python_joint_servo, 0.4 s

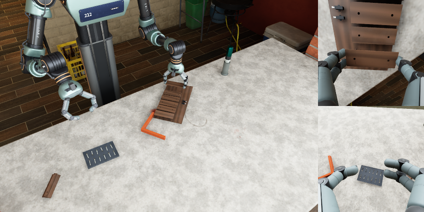R joints 3 27 124 27 -77 96, 550 -285 264, 69 13 -71, 18 -98 0, 47, tips 0 -33 130, 12 32 131, -12 32 131. L joints -7 8 111 8 -103 44, 379 273 64, 1 1 -100, -75 -66 -1, 98, tips 0 59 146, 12 -56 147, -12 -56 147. Torso joints 780. Base. Camera 1256 -387 964, -60 38 -70, 53 85 0
right.servo_j([0.044, 0.467, 2.158, 0.476, -1.349, 1.669])
right.gripper.move(0.047)
right.move_thumb(0.000, -0.033, 0.130)
right.move_index(0.012, 0.032, 0.131)
right.move_middle(-0.012, 0.032, 0.131)
left.servo_j([-0.119, 0.146, 1.938, 0.143, -1.804, 0.773])
left.gripper.move(0.098)
left.move_thumb(0.000, 0.059, 0.146)
left.move_index(0.012, -0.056, 0.147)
left.move_middle(-0.012, -0.056, 0.147)
torso.move(0.780)
base.move(0.000, 0.000, 0.000)

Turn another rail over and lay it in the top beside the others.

right.move_index(0.012, 0.032, 0.130)
right.move_middle(-0.012, 0.032, 0.130)
left.servo_j([-0.124, 0.149, 1.934, 0.145, -1.796, 0.774])
left.gripper.move(0.083)
left.move_thumb(0.000, 0.047, 0.147)
left.move_index(0.012, -0.047, 0.148)
left.move_middle(-0.012, -0.047, 0.148)
